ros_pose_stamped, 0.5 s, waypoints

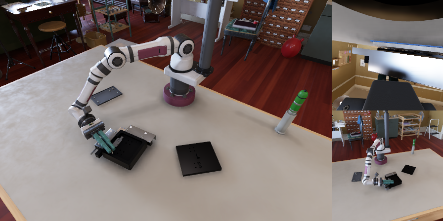R 477 9 60, 14 98 -15, -99 14 -3, 6. Camera 693 424 652, -59 -43 -68, -60 80 1
pose: {position: {x: 0.4766, y: 0.0091, z: 0.0595}, orientation: {x: -0.505, y: 0.565, z: 0.421, w: 0.499}}
gripper: {position: 0.0061}

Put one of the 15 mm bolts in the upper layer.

pose: {position: {x: 0.4766, y: 0.0091, z: 0.0572}, orientation: {x: -0.505, y: 0.565, z: 0.420, w: 0.499}}
gripper: {position: 0.0000}
